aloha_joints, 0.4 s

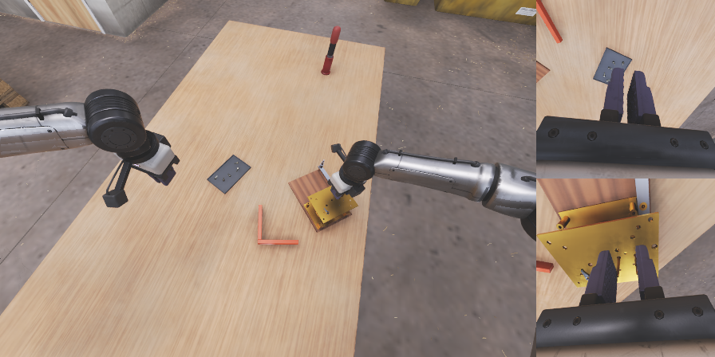R joints 87 42 -111 102 82 -68 -146, 507 -216 113, 0 -1 -100, 46 -89 1, 25. L joints 120 51 -124 119 102 -73 41, 448 248 292, 0 0 -100, 34 94 0, 9. Torso joints 343. Base. Head 2 62. Camera 224 2 713, 47 2 -88, 3 -100 0
[2.094, 0.887, -2.160, 2.083, 1.779, -1.274, 0.723, 0.10, 1.515, 0.733, -1.940, 1.773, 1.436, -1.190, -2.548, 0.26, 0.343, 0.000, 0.000, 0.000, 0.035, 1.083]

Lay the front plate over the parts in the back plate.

[2.094, 0.886, -2.160, 2.082, 1.779, -1.273, 0.723, 0.10, 1.508, 0.731, -1.940, 1.771, 1.433, -1.185, -2.547, 0.00, 0.343, 0.000, 0.000, 0.000, 0.032, 1.082]
